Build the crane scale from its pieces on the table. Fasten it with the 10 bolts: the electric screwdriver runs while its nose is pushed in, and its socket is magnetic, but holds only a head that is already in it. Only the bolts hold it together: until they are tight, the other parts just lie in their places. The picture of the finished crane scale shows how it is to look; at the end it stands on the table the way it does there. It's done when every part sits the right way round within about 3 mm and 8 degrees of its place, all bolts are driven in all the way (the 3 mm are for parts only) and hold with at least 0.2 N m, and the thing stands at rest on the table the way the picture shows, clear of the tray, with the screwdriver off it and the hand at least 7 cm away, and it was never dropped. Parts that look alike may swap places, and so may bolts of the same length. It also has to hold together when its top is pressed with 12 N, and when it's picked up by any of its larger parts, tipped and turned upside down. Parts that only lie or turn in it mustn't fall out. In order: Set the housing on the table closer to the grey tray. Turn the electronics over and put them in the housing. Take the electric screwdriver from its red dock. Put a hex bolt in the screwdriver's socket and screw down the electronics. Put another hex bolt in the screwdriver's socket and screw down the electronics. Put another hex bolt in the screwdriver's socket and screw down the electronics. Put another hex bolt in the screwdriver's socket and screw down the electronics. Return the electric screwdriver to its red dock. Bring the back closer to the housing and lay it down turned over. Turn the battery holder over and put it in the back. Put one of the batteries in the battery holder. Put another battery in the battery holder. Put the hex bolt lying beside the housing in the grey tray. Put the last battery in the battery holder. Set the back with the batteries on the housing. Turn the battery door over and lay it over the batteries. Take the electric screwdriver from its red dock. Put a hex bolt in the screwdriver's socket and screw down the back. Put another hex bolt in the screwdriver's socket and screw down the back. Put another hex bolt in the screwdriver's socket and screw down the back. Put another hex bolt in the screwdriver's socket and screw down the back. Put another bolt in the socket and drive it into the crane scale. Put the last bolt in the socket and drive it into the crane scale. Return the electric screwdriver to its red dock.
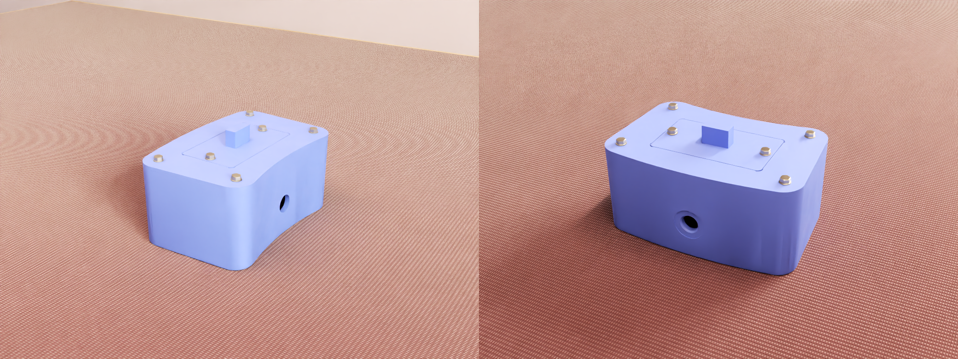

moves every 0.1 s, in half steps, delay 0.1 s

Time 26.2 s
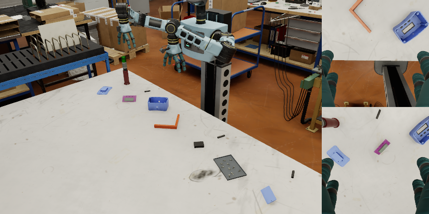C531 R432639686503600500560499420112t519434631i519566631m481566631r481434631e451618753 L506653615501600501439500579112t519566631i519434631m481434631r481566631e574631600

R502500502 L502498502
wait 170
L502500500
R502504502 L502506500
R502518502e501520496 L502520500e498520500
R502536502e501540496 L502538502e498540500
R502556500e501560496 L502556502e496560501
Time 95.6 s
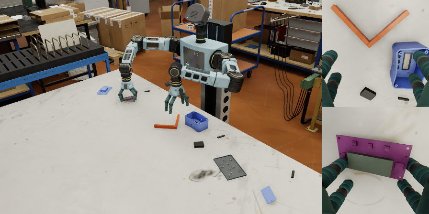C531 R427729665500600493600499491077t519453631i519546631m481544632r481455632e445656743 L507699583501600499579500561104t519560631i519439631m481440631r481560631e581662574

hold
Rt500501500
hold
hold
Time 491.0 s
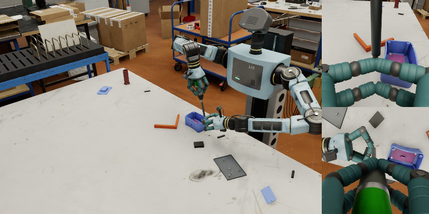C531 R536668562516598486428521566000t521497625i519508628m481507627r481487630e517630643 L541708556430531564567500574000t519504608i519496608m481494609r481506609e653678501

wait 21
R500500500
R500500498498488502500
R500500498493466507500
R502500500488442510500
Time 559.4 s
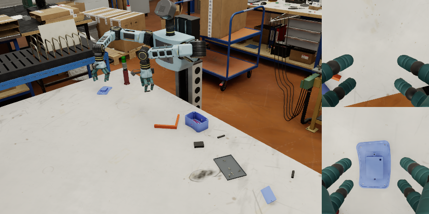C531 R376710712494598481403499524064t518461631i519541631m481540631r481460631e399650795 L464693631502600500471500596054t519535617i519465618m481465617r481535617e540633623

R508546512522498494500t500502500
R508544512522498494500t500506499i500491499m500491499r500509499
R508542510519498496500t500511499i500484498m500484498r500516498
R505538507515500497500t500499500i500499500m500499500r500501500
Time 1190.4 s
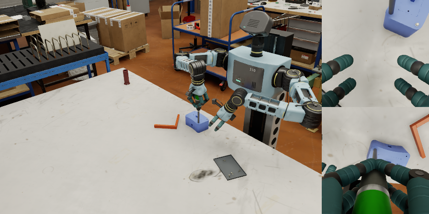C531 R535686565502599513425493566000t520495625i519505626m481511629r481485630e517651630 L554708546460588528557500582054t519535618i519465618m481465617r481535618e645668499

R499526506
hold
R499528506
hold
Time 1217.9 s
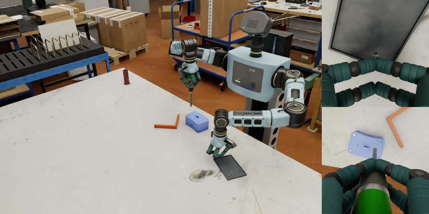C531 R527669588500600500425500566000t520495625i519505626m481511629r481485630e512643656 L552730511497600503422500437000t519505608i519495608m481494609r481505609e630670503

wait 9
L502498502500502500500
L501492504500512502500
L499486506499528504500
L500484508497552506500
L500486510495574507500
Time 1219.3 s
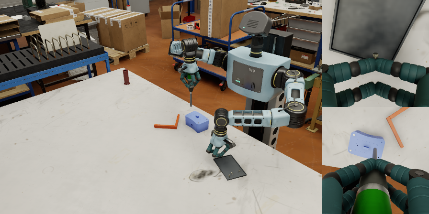C531 R527669588500600500425500566000t520495625i519505626m481511629r481485630e512643656 L552729512496600503417499444000t519505608i519495608m481494609r481505609e630669503

L501488515494592509500
L501490516494600511500
L505490517492602511500e513490494
Re502494500 L505492515490602510500
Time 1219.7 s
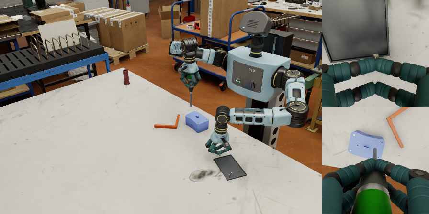C531 R527669588500600500425500566000t520495625i519505626m481511629r481485630e512643656 L552727514493600503401493490000t519505608i519495608m481494609r481505609e631669502

L505492517488602508500
L505490517488602508500
L505490517486602508500
L503490517486602509500
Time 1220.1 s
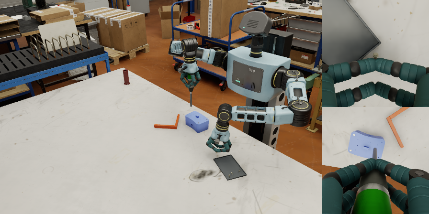C531 R527669588500600500425500566000t520495625i519505626m481511629r481485630e513642657 L552726516489599501412490546000t519505608i519495608m481494609r481505609e634667501

L503490517484602509500
L503490517482602509500
L503490517482600509500
L505492517482596509500
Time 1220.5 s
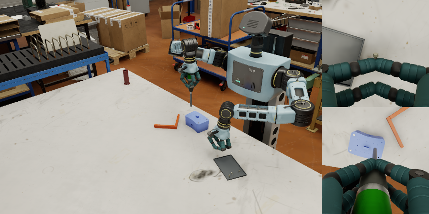C531 R527669588500600500425500566000t520495625i519505626m481511629r481485630e513642657 L552725519485599500445492583000t519505608i519495608m481494609r481505609e636666501

L504492519486580511500
L504490521493562515500
L505488525500544520500
L505486527505534525500
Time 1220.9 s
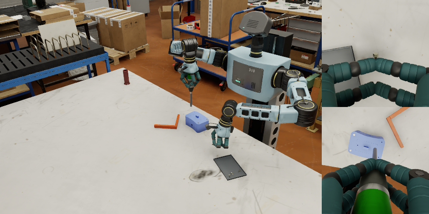C531 R527669588500600500425500566000t520495625i519505626m481511629r481485630e513642657 L553723521479598500489498599000t519505608i519495608m481494609r481505609e639666500

L505486527509528528500
L505484527509528528500
L505484527509526528500
L505486527511526529500
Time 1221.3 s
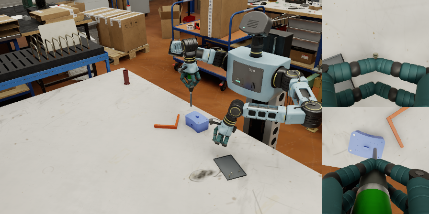C531 R527669588500600500425500566000t520495625i519505626m481511629r481485630e513642657 L553721526466594508508495600000t519505608i519495608m481494609r481505609e646667499

L505486527511526529500
L505486527511528529500
L505486527511528529500
L503484529511528529500
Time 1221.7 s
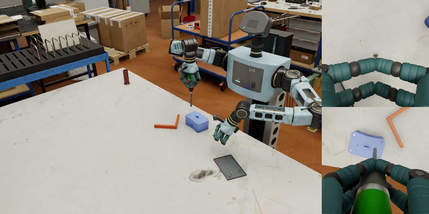C531 R527669588500600500425500566000t520495625i519505626m481511629r481485630e513642657 L553719531453586520526492596000t519505608i519495608m481494609r481505609e653669499

L503484529511526529500
L504486529508526530500
L504486529508526530500
R502496500 L504486529510528531500
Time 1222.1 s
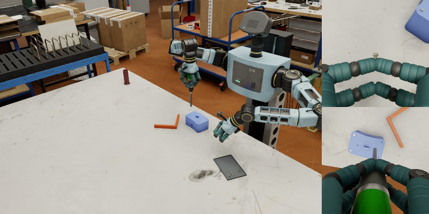C531 R527669588500600500425500566000t520495625i519505626m481511629r481485630e513642657 L554716536444576532541492591000t519505608i519495608m481494609r481505609e659671500

R506496489498500498500e503492493 L503486529511528529500
R514496472495500495500e507484485 L501488527511528529500
R519494455491500492500 L497488528510528531500
R523492443488500489500 L492490529510528531500
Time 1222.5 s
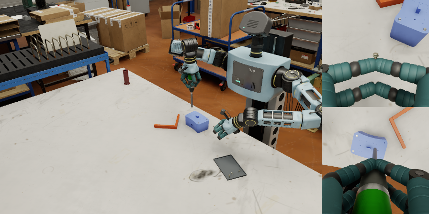C531 R528669585501600499425502566000t520495625i519505626m481511629r481485630e513641656 L554714541439565545556495583000t519505608i519496608m481494609r481505609e663673500

R524492437488500488500 L483490533514520531500e491524504
R527492436486500487500 L472490539517512530500
R525492434486500487500 L463492546519504528500
R525492434486500487500 L458496547519502526500
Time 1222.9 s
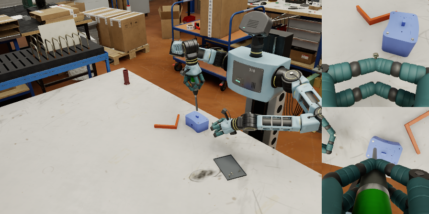C531 R532668575508599493425511566000t520495625i519505626m481511629r481485630e514640649 L551712546435550557565499576000t519505608i519496608m481494609r481505609e662677501

R523492435486500487500 L459500545520500524500
R524492441488500489500 L461500541520500522500
R519494457491500492500 L472500529515498517500
L484498517
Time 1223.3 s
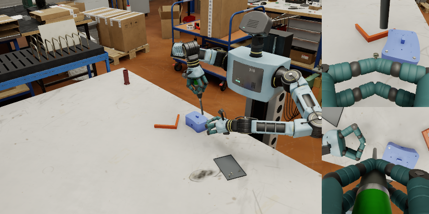C531 R535667564515598486426520565000t520495625i519505626m481511629r481485630e515640642 L544712553430535562566499575000t519504608i519496608m481494609r481505609e657684502

hold
hold
R502496502498500500500
hold
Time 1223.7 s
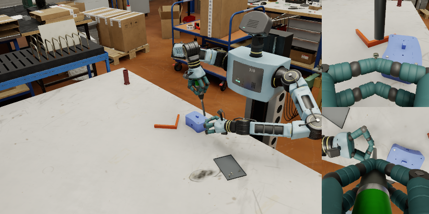C531 R536667562516598485427522564000t520495625i519505626m481511629r481485630e516640640 L542712554428531562565500576000t519504608i519496608m481494609r481505609e656687504

hold
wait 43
L501496504
L499490506498502500500
L498482508
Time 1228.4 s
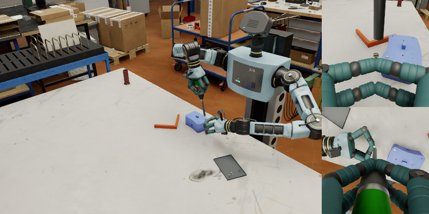C531 R536667562516597484427522564000t520495625i519505626m481511629r481485630e516640640 L542711554428531562565499576000t519504608i519496608m481494609r481505609e656687504

L497480507
L497482506500500500500
hold
hold
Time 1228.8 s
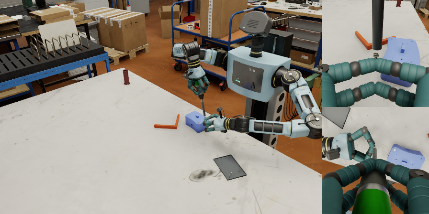C531 R536667562516597484427522564000t520495625i519505626m481511629r481485630e516640640 L542709555429532562566500575000t519504608i519496608m481494609r481505609e655686503

L502496502
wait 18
R500498502
R500500502
R502502500
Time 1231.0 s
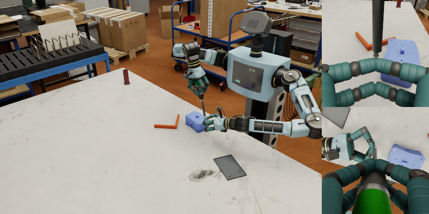C531 R536667562516597484427522564000t520495625i519505626m481511629r481485630e516640640 L542708555428531562566500575000t519504608i519496608m481494609r481505609e655685503

R502504500
R502504500
R502504502
R502504502
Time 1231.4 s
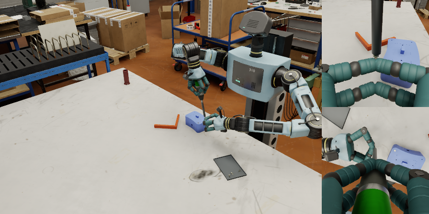C531 R536668561516597484427522564000t520495625i519505626m481511629r481485630e516641640 L542708555428531562566500575000t519504608i519496608m481494609r481505609e655685503

hold
hold
R502502502
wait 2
Lt500496497i500507495
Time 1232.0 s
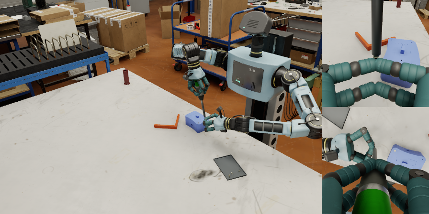C531 R536668561516597484427523564000t520495625i519505626m481511629r481485630e516641640 L542709555428531562566500575000t519504608i519496608m481494609r481505609e655686503

Lt500497498i500505496m500507495r500493495
Lt500498499i500503497m500505496r500495496
Lt500499499i500502498m500504497r500496497
hold
Lt500498499i500503498m500505497r500495497
Lt500498498i500504497m500506496r500494496
Lt500497498
Li500505496m500507495r500493495
Lt500496497i500506496r500492494
Li500506495m500508494
Li500507495m500509494
Lt500495496i500507494m500509493r500491493
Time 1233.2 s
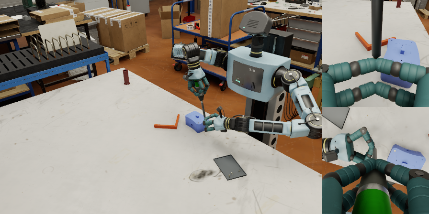C531 R536668561516597484427523564000t520495625i519505626m481511629r481485630e516641640 L542708555428531562566500575000t519505608i519495608m481494609r481505609e655686503

Li500508494m500510493r500490492
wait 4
R502498500
R502496498500496502500
R503496496495476505500
R505496497490452508500e503500493
R504496501488432510500
R506496503486424511500
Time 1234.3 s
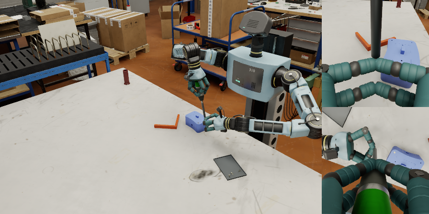C531 R536668561516597484422522559000t520495625i519505626m481511629r481485630e516641639 L542708555428531562566500575000t519505608i519495608m481495609r481505609e655686503

R505498505485420513500
R503498505485420513500
R501498504487420514500
R499498504488420512500
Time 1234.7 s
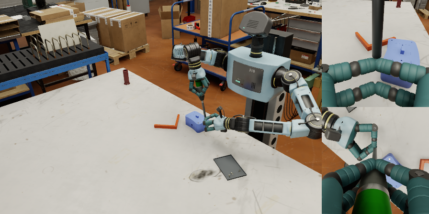C531 R536668561516597484403518515000t520495625i519505626m481511629r481485630e516642639 L542708555428531562566500575000t519505608i519495608m481495609r481505609e655686503

R500498502488420512500
R502498500488428512500
R502498500495470505500
R502498500503518496500
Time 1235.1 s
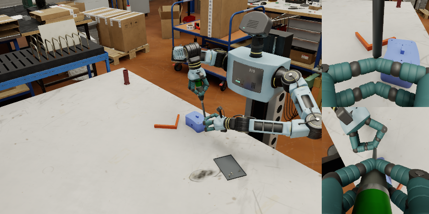C531 R535668561516597484405511471000t520495625i519505626m481511629r481485630e516644638 L542708555428531562566500575000t519505608i519496608m481495609r481505609e655686503

R502498502510556492500e501490504
R501496504512572488500
R501496504512578488500
R501498504512580488500
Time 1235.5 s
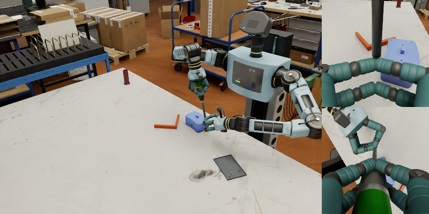C531 R536668561516597484402514488000t520495625i519505626m481511629r481485630e516643638 L542708555428531562566500575000t519505608i519496608m481495609r481505609e655686503

R501498504512580488500
R502498502513580486500
R499498504515580487500
R499496504512576488500
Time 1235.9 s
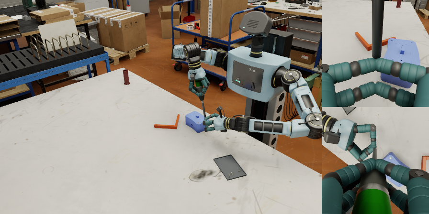C531 R536668561516597484408521533000t520495625i519505626m481511629r481485630e516642639 L542708555428531562566500575000t519505608i519496608m481495609r481505609e655686503

R501496504510556492500
hold
hold
hold
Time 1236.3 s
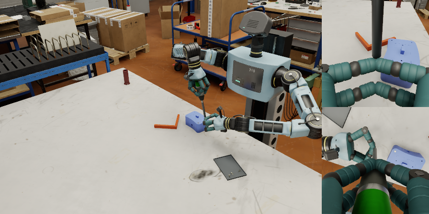C531 R537668561516597484426522563000t520495625i519505626m481511629r481485630e516641640 L542708555428531562566500575000t519505608i519496608m481495609r481505609e655686503

hold
hold
hold
hold
hold
hold
hold
hold
hold
hold
hold
hold
hold
hold
hold
hold
hold
hold
hold
hold
hold
hold
hold
hold
hold
hold
hold
hold
hold
hold
hold
Lt500495495
hold
hold
Li500507495
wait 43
R500496502
R498496502
R498498502
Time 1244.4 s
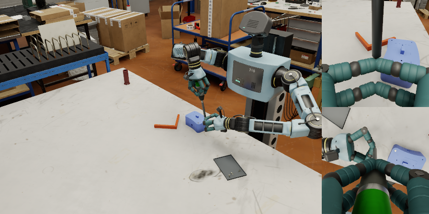C531 R537668561516597484426522564000t520495625i519505626m481511629r481485630e516641640 L542708555428531562566500575000t519505608i519496608m481495609r481505609e655686503

R500500502 Lt500494495
hold
R502500502
hold
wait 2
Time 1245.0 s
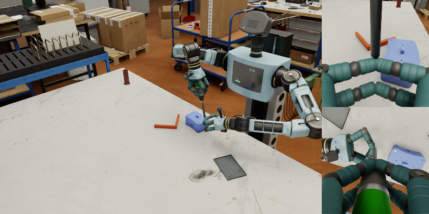C531 R536668561516597484426522564000t520495625i519505626m481511629r481485630e516641640 L542708555428531562566500575000t519505608i519496608m481495609r481505609e655686503

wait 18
R500500502
R500500502503516496500
R502500502507540493500e503490505
R506498503510562490500
R507498505512574490500
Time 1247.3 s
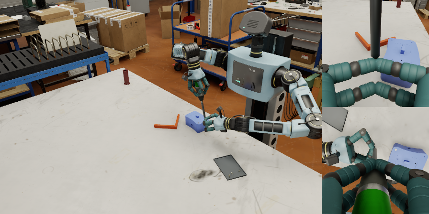C531 R536668561516597485435522573000t520495625i519505626m481511629r481485630e516641640 L542709555428531563566500575000t519505608i519496608m481495609r481505609e655686503

R507498507512578488500
R503500507512580488500
R500500508515580487500 L500498502
R499500506515580487500
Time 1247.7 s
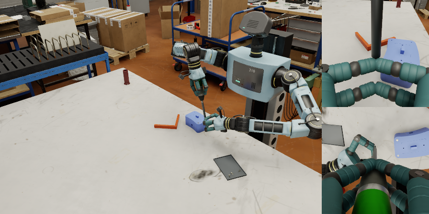C531 R537668561516598484473519594000t520495625i519505626m481511629r481485630e516639642 L542708555428531563566500575000t519505608i519496608m481495609r481505609e655686503

R499500504515580487500m500467476
R500498502515580487500
R502496502510550492500
R504496503500500500500
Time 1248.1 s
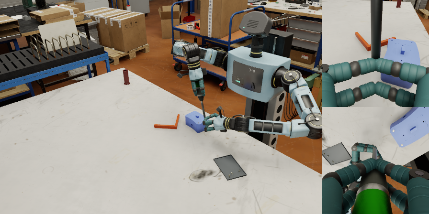C531 R537668561517597485518512598000t520495625i519505626m481511629r481485630e516637643 L541708555428531562566500575000t519505608i519496608m481495609r481505609e655686503

R504496503492456509500 Li500506496m500509493r500491493
R502498502489432512500e500506492
R502498500488422512500 Lt500496497i500504498m500507495r500493495
R500498500488420512500 Lt500498498i500501500m500504497r500496497
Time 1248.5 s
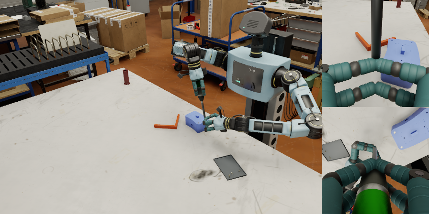C531 R537668561516598485498516599000t520495625i519505626m481511629r481485630e516638643 L541708555428531562566500575000t519505608i519496608m481495609r481505609e655686503

R500498502488420512500 Lt500497498r500495497
R500498502487420514500 Lt500497497i500503499m500505496r500494496
R502496502485420513500 Li500503498m500506495r500494495
R502496502486420511500 Lt500496497i500504498m500507495r500493495
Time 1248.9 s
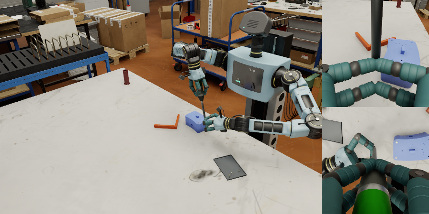C531 R537669561516598485454521586000t520495625i519505626m481511629r481485630e516639641 L541708555428531562566500575000t519505608i519495608m481494609r481505610e655686503

R502496502490434510500 Lt500496496i500505497r500492494
Lt500495496m500508494
Li500506496r500491493
Lt500494495m500509493
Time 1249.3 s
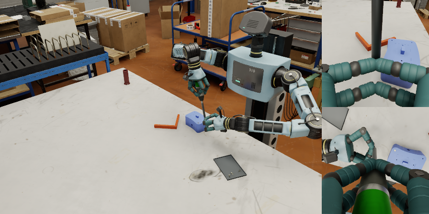C531 R536669561516598484428522565000t520495625i519505626m481511629r481485630e516641640 L541708555428531562566500575000t519505608i519496608m481494609r481505609e655686503

Li500507495r500490492
Lm500510493
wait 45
L502500502t500495496i500505496m500507494r500493494
Lt500498499i500502499m500503498r500497498
Lt500501500i500499500m500499500r500501500
Lt500504500i500497500m500497500r500503500
